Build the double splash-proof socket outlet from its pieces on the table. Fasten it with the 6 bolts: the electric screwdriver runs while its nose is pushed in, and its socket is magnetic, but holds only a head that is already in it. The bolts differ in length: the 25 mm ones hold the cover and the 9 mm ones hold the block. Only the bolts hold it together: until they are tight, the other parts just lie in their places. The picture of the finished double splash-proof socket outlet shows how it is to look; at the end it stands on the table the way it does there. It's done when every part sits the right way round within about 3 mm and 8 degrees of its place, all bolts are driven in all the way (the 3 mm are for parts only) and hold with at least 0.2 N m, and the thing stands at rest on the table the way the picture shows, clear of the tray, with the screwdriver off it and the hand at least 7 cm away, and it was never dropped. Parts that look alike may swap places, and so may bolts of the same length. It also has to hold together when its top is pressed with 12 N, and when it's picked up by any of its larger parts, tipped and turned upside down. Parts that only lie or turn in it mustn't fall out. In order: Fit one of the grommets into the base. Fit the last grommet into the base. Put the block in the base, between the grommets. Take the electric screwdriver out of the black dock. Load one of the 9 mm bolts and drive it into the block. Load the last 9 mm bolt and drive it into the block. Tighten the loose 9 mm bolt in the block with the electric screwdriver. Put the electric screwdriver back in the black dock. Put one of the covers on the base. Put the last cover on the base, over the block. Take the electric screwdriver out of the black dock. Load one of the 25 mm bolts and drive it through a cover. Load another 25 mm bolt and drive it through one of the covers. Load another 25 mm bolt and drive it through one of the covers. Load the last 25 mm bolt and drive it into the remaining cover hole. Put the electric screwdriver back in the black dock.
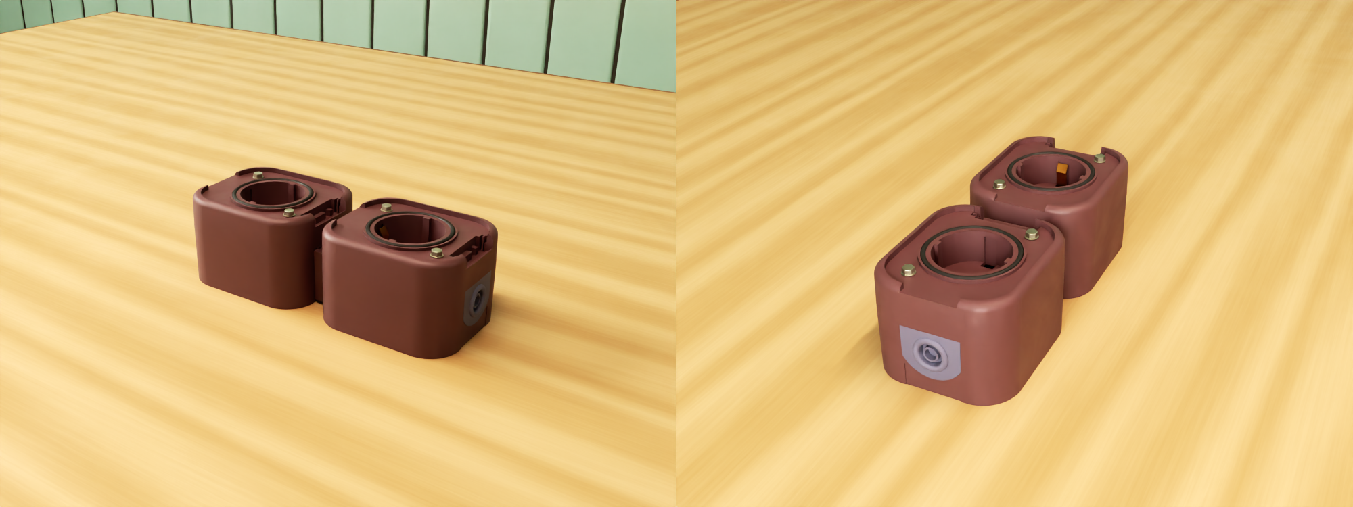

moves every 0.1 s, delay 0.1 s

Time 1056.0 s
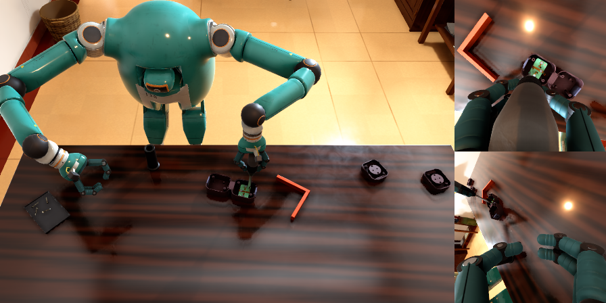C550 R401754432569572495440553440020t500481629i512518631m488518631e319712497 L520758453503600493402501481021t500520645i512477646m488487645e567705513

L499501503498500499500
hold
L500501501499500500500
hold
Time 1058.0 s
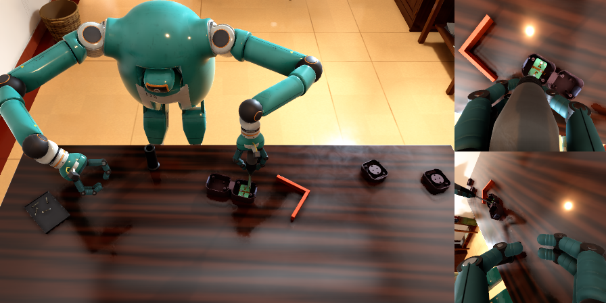C550 R401754432569572495440553440020t500481629i512518631m488518631e319712497 L519758454504599489402502481021t500520645i512477646m488487645e568704515

hold
hold
hold
hold
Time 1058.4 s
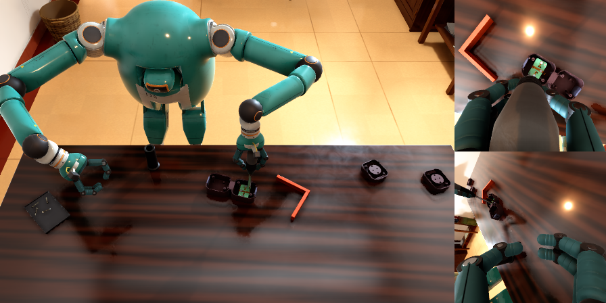C550 R401754432569572495440553440020t500481629i512518631m488518631e319712497 L519758454504599489402502481021t500520645i512477646m488487645e568704515

hold
hold
hold
hold
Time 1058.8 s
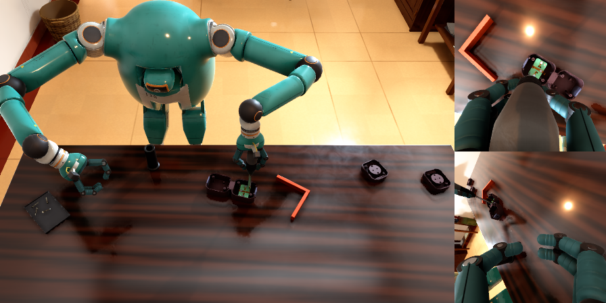C550 R401754432569572495440553440020t500481629i512518631m488518631e319712497 L519758454504599489402502481021t500520645i512477646m488487645e568704515

hold
hold
hold
hold
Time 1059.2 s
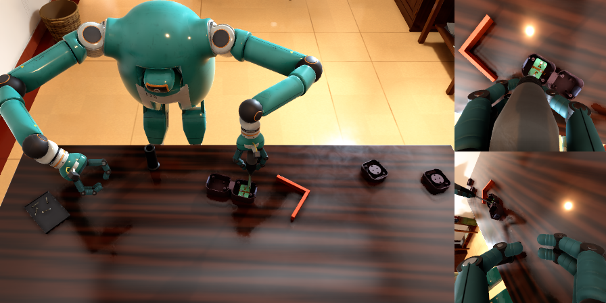C550 R401754432569572495440553440020t500481629i512518631m488518631e319712497 L519758454504599489402502481021t500520645i512477646m488487645e568704515

hold
hold
hold
hold
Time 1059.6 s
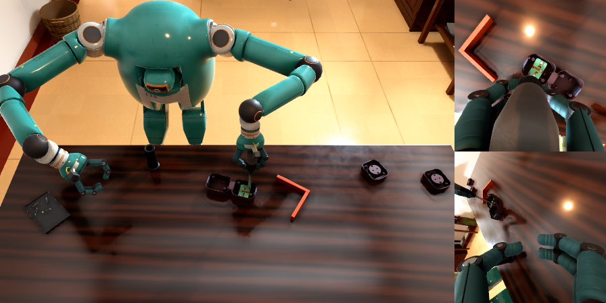C550 R401754432569572495440553440020t500481629i512518631m488518631e319712497 L519758454504599489402502481021t500520645i512477646m488487645e568704515

hold
hold
hold
hold
